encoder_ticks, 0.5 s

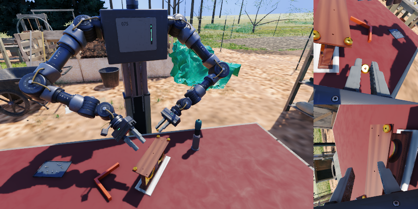R joints 45 41 -90 106 3 -31 -50, 534 -107 193, 63 55 -55, -16 -60 -78, 44. L joints 37 38 -100 102 10 -6 -124, 386 32 135, 31 -85 -42, -86 -44 26, 17. Torso joints 906. Base. Camera 1040 -177 665, -84 26 -48, 30 95 -2
2560,2520,1028,3255,2086,1696,1484,44,2469,2484,912,3214,2157,1983,635,17,906,0,0,2048

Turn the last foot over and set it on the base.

2392,2531,1112,3211,2187,2070,1880,44,2389,2447,1032,3157,2325,2212,873,0,906,0,0,2048
